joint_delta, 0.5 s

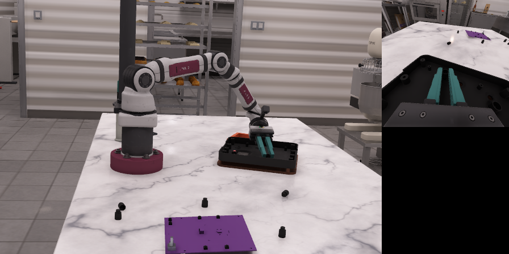R joints -28 75 67 -88 107 -69, 437 13 48, 0 -92 -38, -100 -1 1, 15. Camera -8 -1574 498, 11 97 -22, 99 -10 5

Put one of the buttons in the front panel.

R503497509516477518495
